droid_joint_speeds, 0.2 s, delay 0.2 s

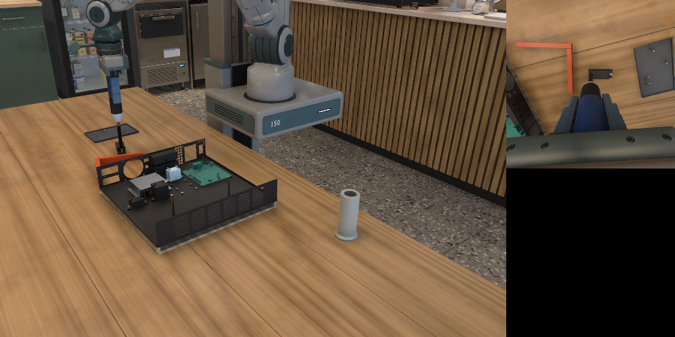R joints 63 37 -56 111 38 53 -39, -70 -447 933, 0 0 -100, -99 16 0, 32. Torso joints 500. Base. Camera 1146 -868 1304, -72 54 -43, 59 81 0

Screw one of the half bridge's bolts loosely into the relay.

[-0.02, -0.01, 0.00, 0.03, 0.00, -0.02, 0.01, 1.00, 0.000, 0.000, 0.000, 0.00]
